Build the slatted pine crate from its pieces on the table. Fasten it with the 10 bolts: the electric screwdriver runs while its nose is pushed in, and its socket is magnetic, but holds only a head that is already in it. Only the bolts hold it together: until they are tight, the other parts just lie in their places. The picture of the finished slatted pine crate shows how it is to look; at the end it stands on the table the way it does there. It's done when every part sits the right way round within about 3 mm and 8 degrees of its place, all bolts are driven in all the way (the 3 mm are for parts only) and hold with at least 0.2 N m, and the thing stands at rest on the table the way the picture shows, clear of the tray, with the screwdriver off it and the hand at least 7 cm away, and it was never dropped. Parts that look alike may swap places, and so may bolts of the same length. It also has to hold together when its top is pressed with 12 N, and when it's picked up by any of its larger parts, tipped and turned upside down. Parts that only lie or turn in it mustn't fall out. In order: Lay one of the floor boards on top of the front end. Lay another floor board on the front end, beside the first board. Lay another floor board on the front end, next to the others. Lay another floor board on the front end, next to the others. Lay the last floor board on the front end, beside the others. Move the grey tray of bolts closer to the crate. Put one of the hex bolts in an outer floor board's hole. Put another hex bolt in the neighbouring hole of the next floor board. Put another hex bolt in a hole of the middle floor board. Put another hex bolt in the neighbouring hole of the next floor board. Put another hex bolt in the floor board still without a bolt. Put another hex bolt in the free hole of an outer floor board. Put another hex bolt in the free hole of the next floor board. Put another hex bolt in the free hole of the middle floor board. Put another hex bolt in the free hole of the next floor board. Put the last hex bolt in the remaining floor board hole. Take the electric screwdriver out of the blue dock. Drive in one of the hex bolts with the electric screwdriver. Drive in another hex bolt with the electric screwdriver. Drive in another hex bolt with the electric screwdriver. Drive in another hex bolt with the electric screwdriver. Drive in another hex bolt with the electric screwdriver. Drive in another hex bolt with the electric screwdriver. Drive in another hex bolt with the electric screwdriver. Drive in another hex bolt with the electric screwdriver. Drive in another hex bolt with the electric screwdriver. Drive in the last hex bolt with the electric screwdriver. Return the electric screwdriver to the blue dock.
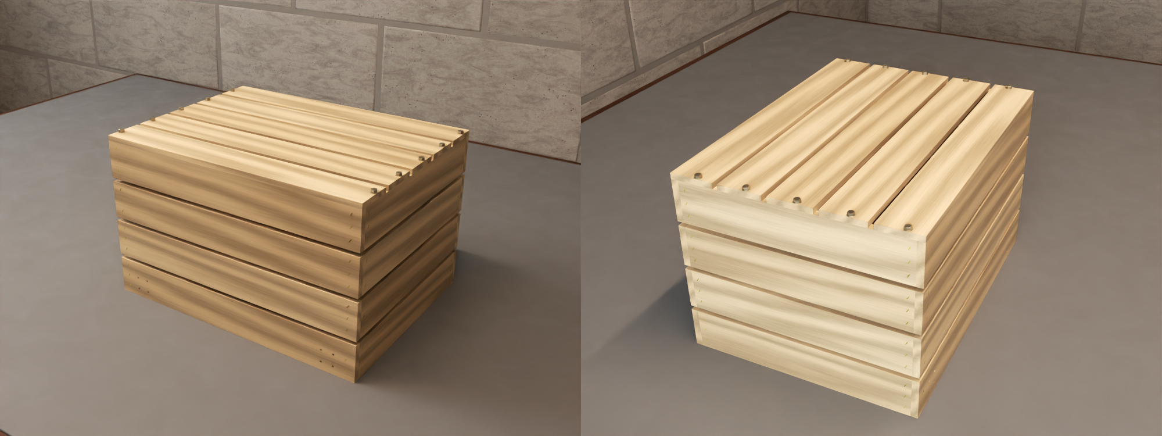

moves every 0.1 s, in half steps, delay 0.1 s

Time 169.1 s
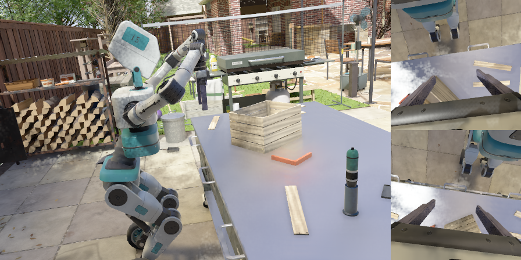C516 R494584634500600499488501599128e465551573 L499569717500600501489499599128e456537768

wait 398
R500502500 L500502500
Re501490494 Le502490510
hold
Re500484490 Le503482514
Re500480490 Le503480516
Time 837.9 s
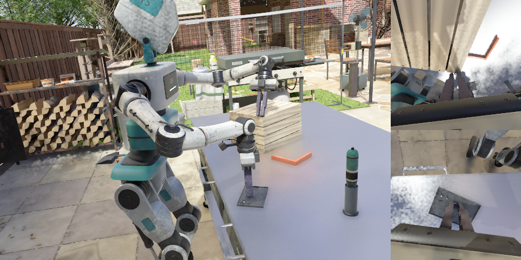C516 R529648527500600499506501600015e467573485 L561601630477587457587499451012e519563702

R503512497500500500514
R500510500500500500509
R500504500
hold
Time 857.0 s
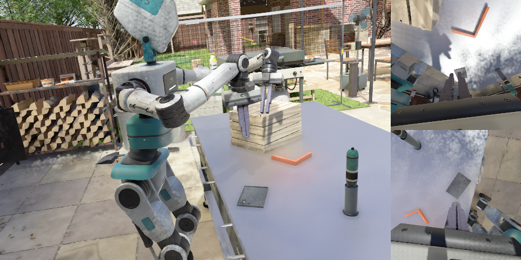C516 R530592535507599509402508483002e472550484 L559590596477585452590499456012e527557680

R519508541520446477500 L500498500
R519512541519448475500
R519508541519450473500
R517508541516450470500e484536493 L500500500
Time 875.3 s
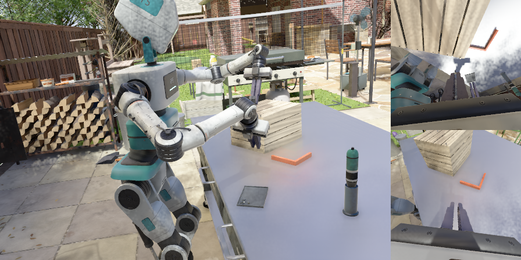C516 R543616562518579559585517451012e466577486 L554586633476585453588498452006e517558706

R462540420448504534500 L497548531
R460538423448504534500 L499548513
R460534421448504532500 L499536504
R462532420447504530500 L500520500
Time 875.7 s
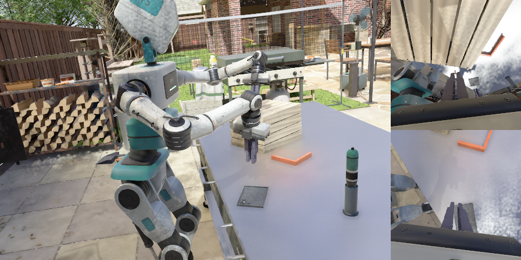C516 R533625542494598519578516439012e475568489 L553596640474585454587500451006e513562712

R464532422447504530500e541478526 L500506500
R465534424447504528500e541466526
R465536424446504526500e539460528
R472542439457504520500e533474529
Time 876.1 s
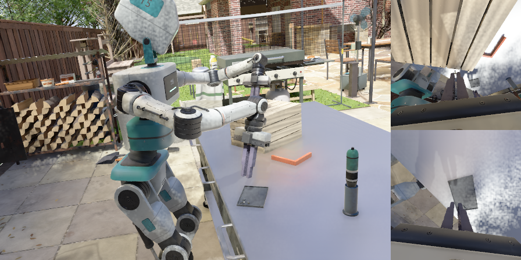C516 R526631527475596485573508432012e481564493 L553597640474585454587500451006e513563712

R481552459470502513500
R489548480485502505500
R496538493494500501500
R500520498
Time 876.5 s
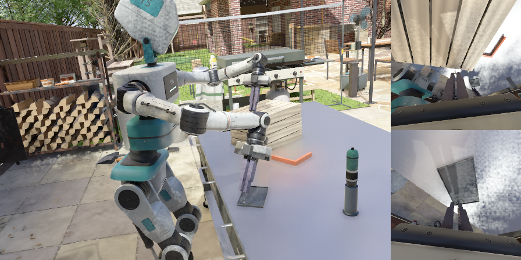C516 R523642519467588467571501430012e486563499 L553597639474585454587500451006e513562712

hold
hold
hold
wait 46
L500504500
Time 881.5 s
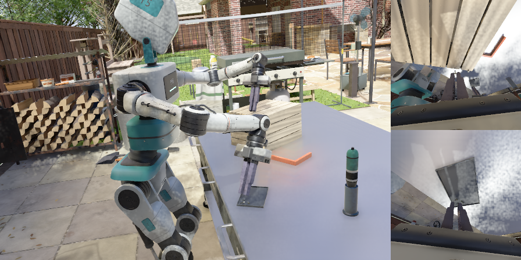C516 R523643519467588467572501430012e486564499 L553597640474585454587500451006e513562712

L500508500
L500512500
L500510500
L500510500
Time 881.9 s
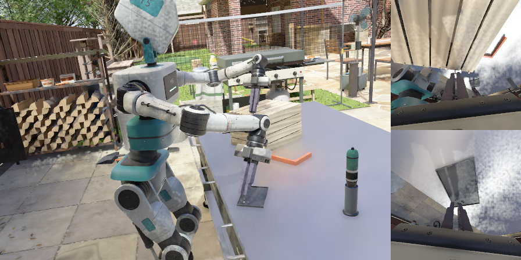C516 R523643519467588467572501430012e486564499 L553599639474585454587500451006e513563712

L500510500
L500508500
L500508500
L500510500
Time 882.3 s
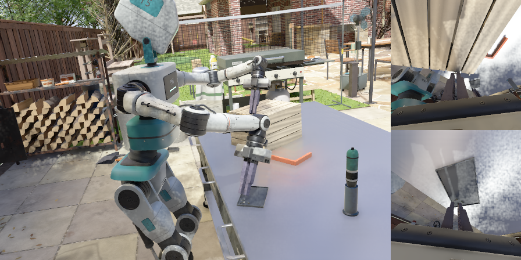C516 R523643519467588467572501430012e486564499 L553601639474585454587500451006e512564712

L500510500
L498512500
L498514500
L498512500
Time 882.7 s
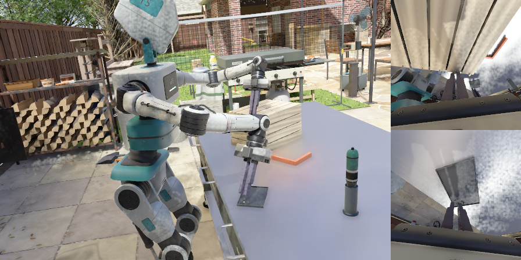C516 R523643519467589467572500430012e486564499 L553601640475585453587499451006e512564712

L500512502
L500512500
hold
L500510500
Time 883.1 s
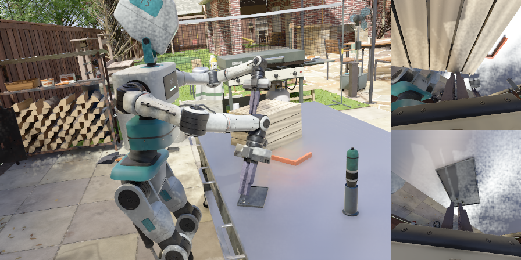C516 R523643519467589467572500430012e486564499 L553601640475585453587499451006e512564712

hold
hold
hold
hold
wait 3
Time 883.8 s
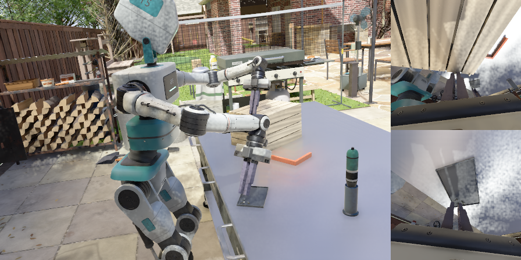C516 R523643519467589467572500430012e486564499 L553601640475585453587499451006e512564712

hold
hold
hold
hold
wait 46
